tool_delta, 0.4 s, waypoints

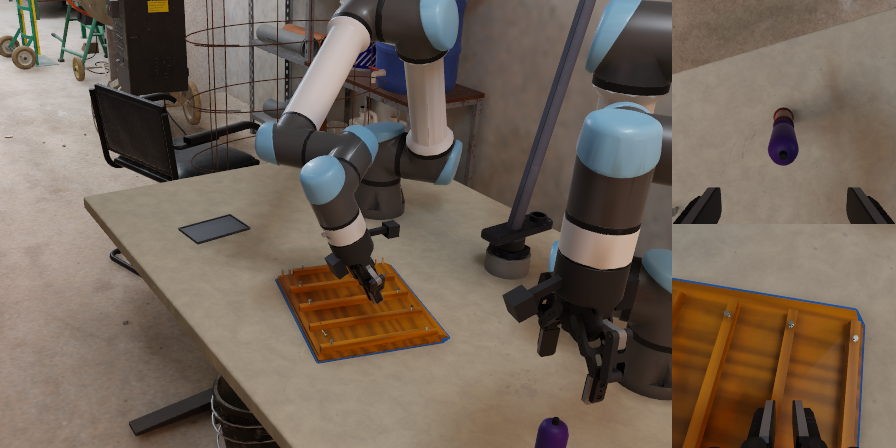R 96 701 1197, 37 90 21, 48 0 -88, 13. L 287 493 683, -1 100 0, -30 0 95, 84. Camera 1547, 2 43 90, 100 -4 0

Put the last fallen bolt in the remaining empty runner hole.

R476487488481486547500 L500500500500500500500
